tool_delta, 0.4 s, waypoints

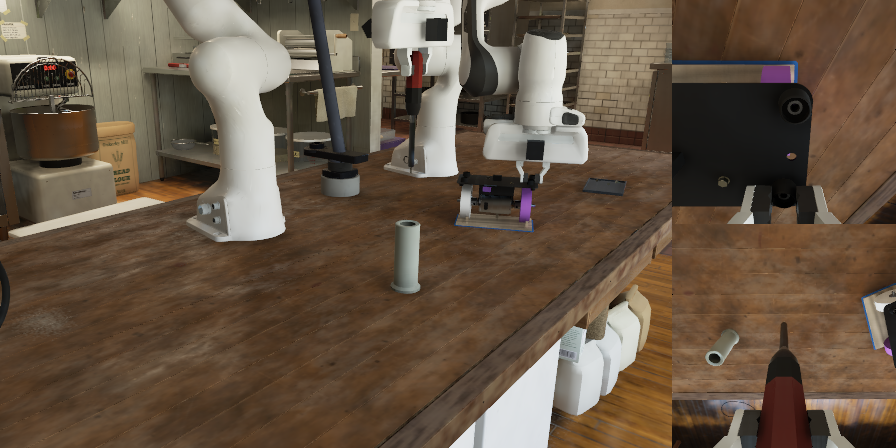R 136 59 1072, 0 100 0, 65 0 76, 27. L 401 284 1204, 0 100 0, 96 0 -28, 14. Camera 396, 0 30 95, 100 0 0

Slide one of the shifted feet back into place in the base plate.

R500500499500499500473 L491504499500500500497
